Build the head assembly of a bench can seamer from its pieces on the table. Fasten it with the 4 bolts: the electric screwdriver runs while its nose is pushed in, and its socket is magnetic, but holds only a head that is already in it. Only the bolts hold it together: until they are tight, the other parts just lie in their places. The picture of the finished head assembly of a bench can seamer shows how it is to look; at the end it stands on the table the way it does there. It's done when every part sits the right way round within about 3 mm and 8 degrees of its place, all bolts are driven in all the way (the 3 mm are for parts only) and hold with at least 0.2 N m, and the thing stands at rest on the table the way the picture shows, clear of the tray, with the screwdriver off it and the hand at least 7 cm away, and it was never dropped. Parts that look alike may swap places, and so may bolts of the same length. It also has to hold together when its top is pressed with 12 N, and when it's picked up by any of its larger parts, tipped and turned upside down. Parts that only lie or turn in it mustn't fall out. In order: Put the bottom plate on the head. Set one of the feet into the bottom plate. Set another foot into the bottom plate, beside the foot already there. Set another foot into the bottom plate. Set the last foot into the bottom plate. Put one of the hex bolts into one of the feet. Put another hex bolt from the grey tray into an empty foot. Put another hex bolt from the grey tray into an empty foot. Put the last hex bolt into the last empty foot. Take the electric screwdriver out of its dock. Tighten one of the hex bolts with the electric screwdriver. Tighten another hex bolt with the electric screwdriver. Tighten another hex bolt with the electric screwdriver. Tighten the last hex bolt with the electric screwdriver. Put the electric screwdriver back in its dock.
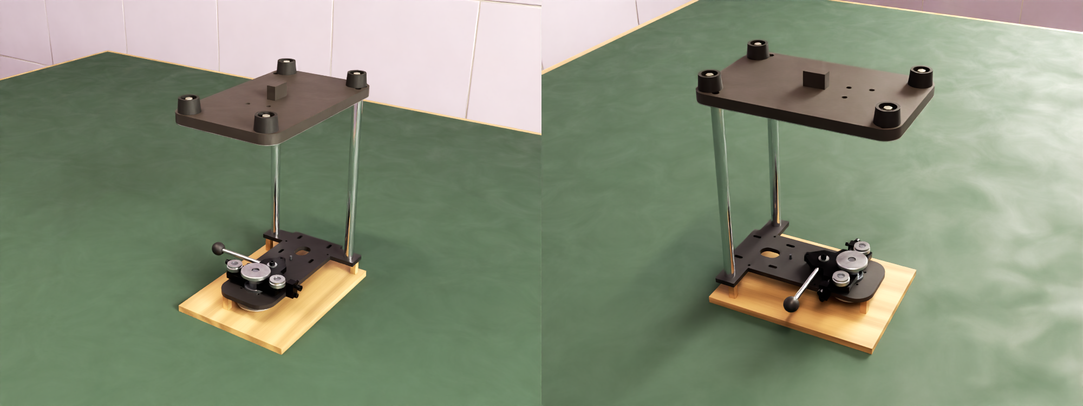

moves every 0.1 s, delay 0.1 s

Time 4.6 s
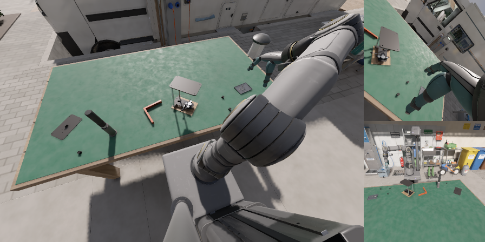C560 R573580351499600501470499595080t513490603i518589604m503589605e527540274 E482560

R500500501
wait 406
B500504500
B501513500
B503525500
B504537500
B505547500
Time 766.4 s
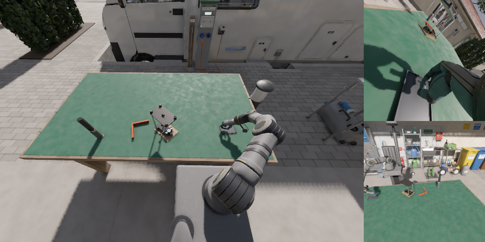C555 R576698369493600501404493527000t515534590i516545591m505537558e581605308 E501555

R490490499503497498500t500501499m500500501
R484486498505494498500
R478483498506492497500i500499500
R473481497508490497500
R469479497510488497500
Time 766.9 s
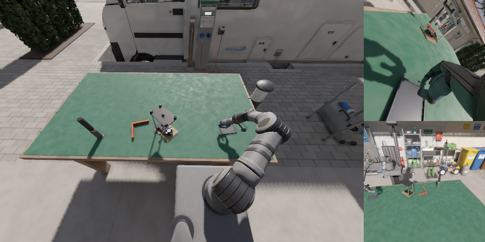C555 R571693369495600507402494521000t514533590i516545592m505537558e581599307 E501555

R466478496511487497500
R464477495512485497500
R461477495513484497500
R460477494514484497500
R459476495514484498500i500499499m500500501
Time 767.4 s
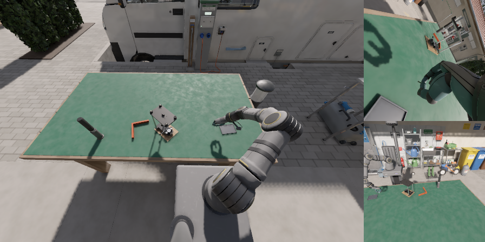C555 R558685368497598521400497502000t514534590i516545592m505537558e579587304 E501555

R459475495514483499500
R458475495514483499500
R458475496514482500500t501501500
R459476496515482501500
R460476496515482502500
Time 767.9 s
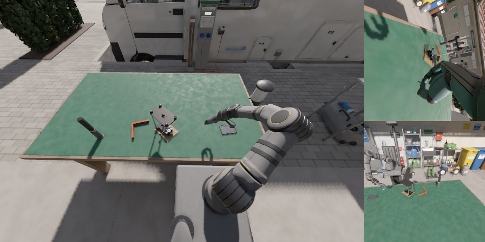C555 R541675367493592539402501479000t514534590i516545592m505537559e578579300 E501555

R460477496515483502500
R460477495514482503500
R459477495514482504500e505500494
R459476495514482504500e511507494
R459475495514482505500e515513494
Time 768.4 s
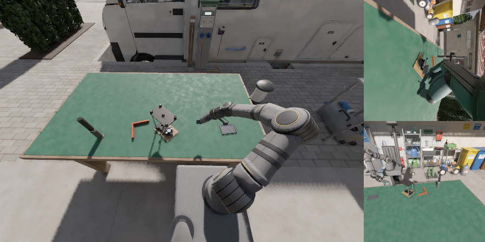C555 R525666366479582553410505457000t515534590i516545592m505537559e578576297 E501555

R460475495514482506500e516518496
R460476496514482506500e515522500
R460476497513481507500e513525503
R460476498513481507500e510526507
R460477498513481508500e508528510
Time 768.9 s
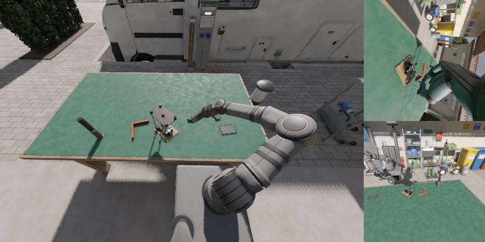C555 R508656364459570559423508437000t515534590i516545592m505537559e583582296 E501555

R461477498512482509500e505529512
R462478498511482509500e503531514
R464481498510483509500
R467484498509485508500e497529516
R473488499508487507500
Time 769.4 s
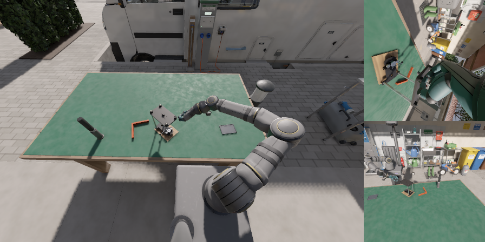C555 R493647364438555556439512422000t515534590i516545592m505537559e585593301 E501555

R478491499506489506500e496524512
R484495499505492505500
R489499499503495504500e498518506
Re500515503
R497502499
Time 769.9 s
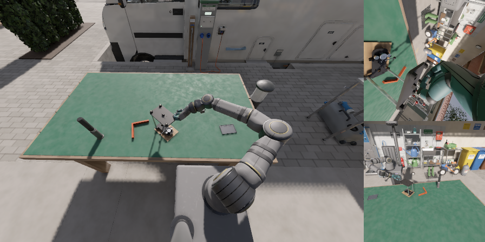C555 R485644363428546552448514416000t515534590i516545592m505537559e583601305 E501555

hold
hold
hold
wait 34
Rt499501499
hold
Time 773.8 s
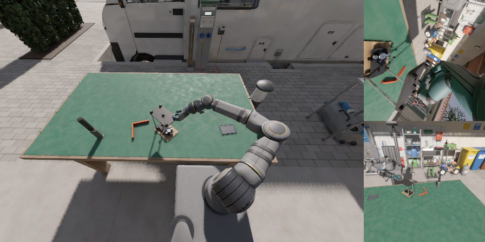C555 R484645363427546551449513415000t515534590i516545592m505537559e583604305 E501555

hold
hold
hold
hold
Ri500499500
